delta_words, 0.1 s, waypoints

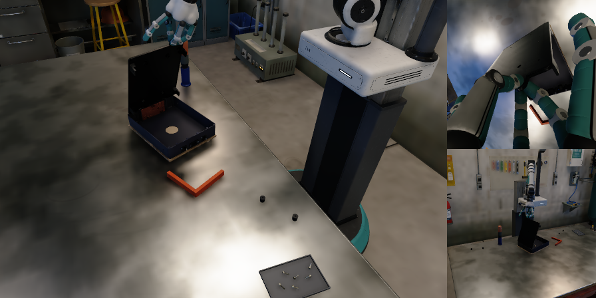R -158 445 1068, -38 92 8, 66 33 -67, 2, tips 0 -9 145, 89 -29 145, 5 7 144, -6 7 144, -89 -29 145. Base. Camera 773, 2 65 76, 100 -2 0

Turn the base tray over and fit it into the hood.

R right 20 down 10 near 20 tipaway 4 tipleft 4 close 1t501519486i500500501m491485488r509487490l500500500 B500500500
